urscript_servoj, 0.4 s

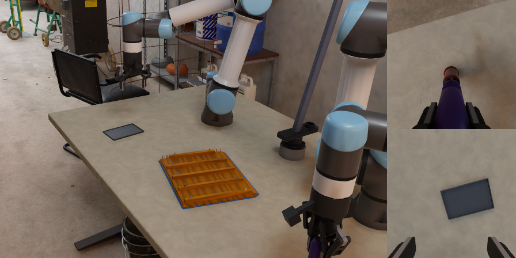R joints -34 -14 124 111 90 66, 441 -509 960, 0 0 -100, 99 -17 0, 84. L joints -33 4 108 112 90 -49, 544 576 962, 0 0 -100, -27 -96 0, 36. Camera 1157 989 1547, -51 -75 -43, -83 55 4
servoj([-0.5851, -0.2396, 2.1628, 1.9290, 1.5712, 1.1578]) # right
rq_move(4) # right
servoj([-0.5796, 0.0613, 1.8874, 1.9463, 1.5704, -0.8488]) # left
rq_move(148) # left

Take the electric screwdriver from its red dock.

servoj([-0.5774, 0.0141, 1.7489, 1.7616, 1.5702, -0.8468]) # left
rq_move(177) # left
